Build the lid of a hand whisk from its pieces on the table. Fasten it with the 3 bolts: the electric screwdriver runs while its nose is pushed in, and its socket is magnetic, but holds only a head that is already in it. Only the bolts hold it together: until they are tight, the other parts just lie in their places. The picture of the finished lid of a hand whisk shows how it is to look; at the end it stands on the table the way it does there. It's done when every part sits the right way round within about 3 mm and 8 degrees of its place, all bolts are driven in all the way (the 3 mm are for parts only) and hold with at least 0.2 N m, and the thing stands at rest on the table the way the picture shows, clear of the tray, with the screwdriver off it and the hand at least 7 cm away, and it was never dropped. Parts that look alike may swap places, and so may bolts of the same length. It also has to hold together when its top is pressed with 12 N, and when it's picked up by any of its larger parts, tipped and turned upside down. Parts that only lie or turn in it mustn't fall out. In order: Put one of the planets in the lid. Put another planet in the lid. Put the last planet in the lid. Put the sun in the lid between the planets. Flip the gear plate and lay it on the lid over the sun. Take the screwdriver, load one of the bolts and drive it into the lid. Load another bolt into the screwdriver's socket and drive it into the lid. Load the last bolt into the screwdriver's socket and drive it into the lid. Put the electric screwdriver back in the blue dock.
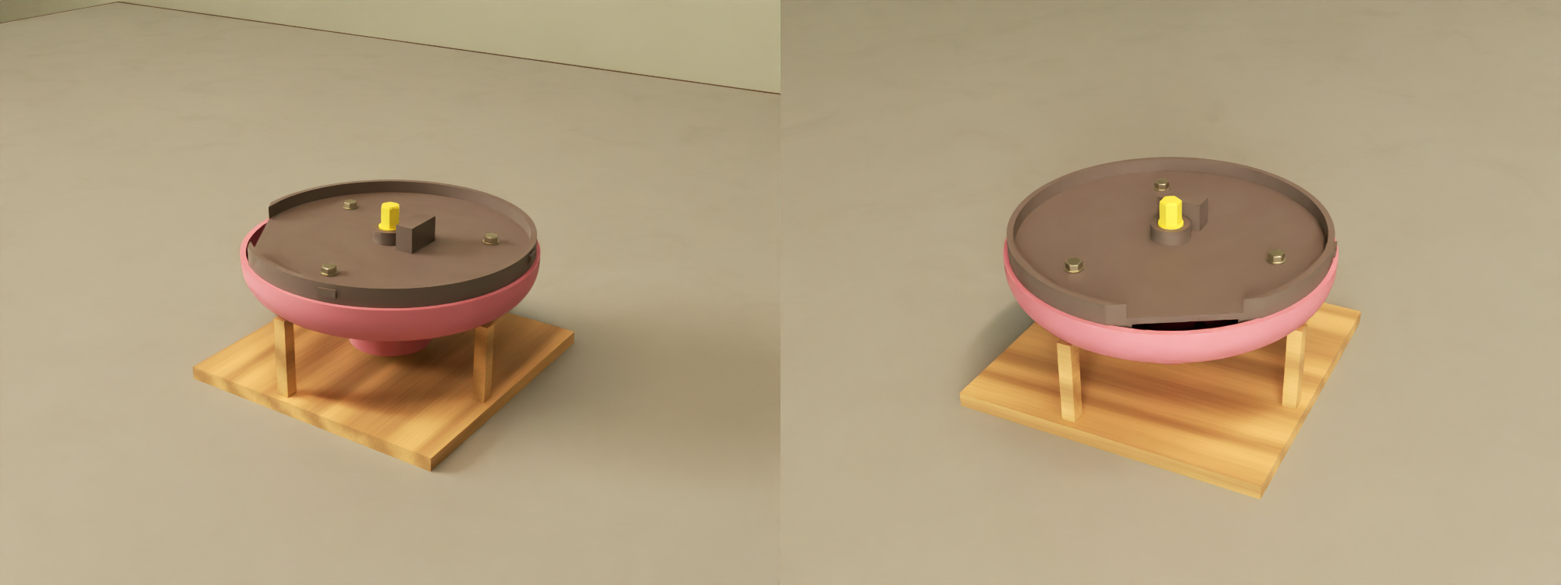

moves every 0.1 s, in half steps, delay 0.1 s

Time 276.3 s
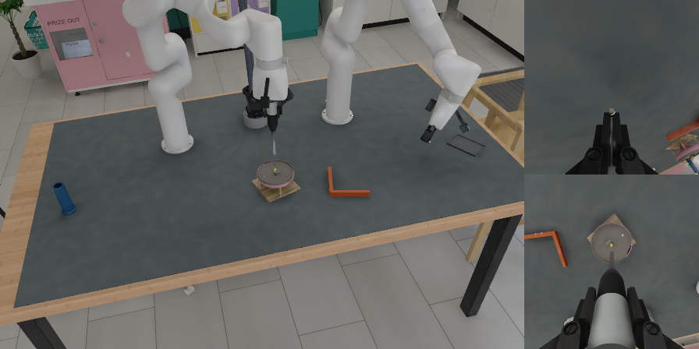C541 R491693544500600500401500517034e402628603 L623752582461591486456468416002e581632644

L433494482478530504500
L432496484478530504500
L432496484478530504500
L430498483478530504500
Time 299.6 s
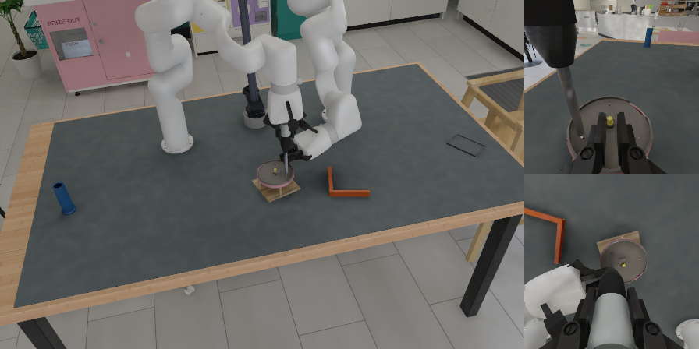C541 R501709538500600499403500476034e412630596 L500742549414520454453500588012e523638623

R498498502
hold
R500498502
R500500502
hold
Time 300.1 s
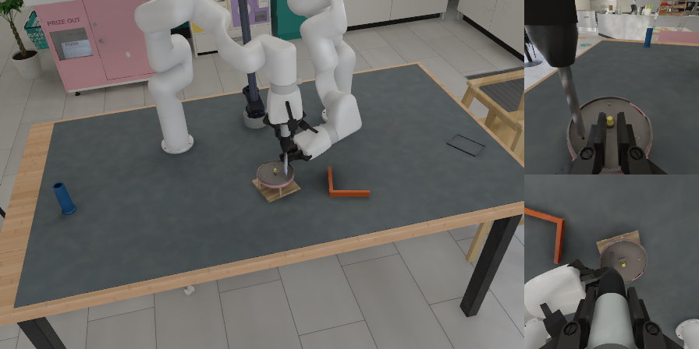C541 R501709538500600499403500476034e412630596 L500742549414520454453500588012e523638623

hold
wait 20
R500500500
R500504500
R500508500
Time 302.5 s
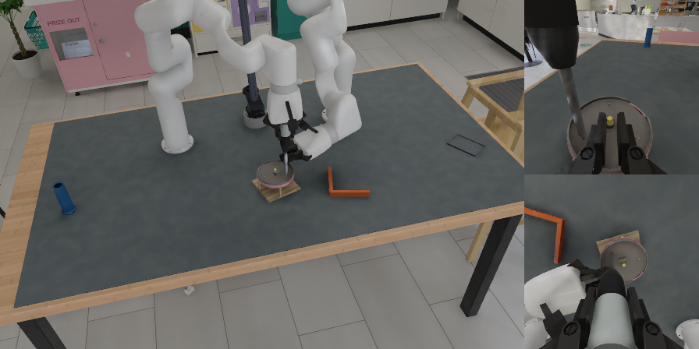C541 R501710538500600499403500476034e412630596 L500742549414520454453500588012e523638623

R500510500
R498510500
R496510501
R496514503
